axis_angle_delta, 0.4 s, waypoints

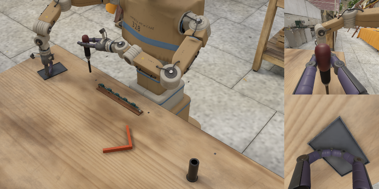R 473 -407 2, 0 -1 -100, -76 -64 0, 0, tips 0 -8 130, 0 6 131. L 360 -174 273, 14 -98 -12, -99 -14 3, 13, tips 0 -7 150, 0 -37 157. Base. Camera 1220 992 1178, -55 -50 -67, -67 74 -1

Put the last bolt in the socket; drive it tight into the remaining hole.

right position: 0.0 0.0 0.0; thumb: 0.0 0.2 -0.2; index: 0.0 -0.5 -0.3
left position: 0.0 0.0 0.1; rotation: 0.04 -1.00 0.00 0.1; gripper: 0.0; thumb: 0.4 -4.8 -3.9; index: -0.4 6.3 -1.7
base: 0.0 0.0 0.0
